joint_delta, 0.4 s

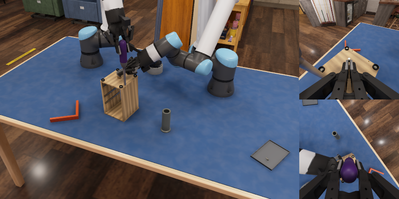R joints 32 5 88 112 82 -22, 480 38 377, 20 29 -94, 82 -57 0, 31. L joints 20 6 139 197 57 157, 430 0 227, 43 -75 -50, -86 -50 0, 2. Camera 1363 506 845, -75 -30 -59, -37 93 0

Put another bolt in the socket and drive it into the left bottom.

R500501506506500500491 L500515505519500500498
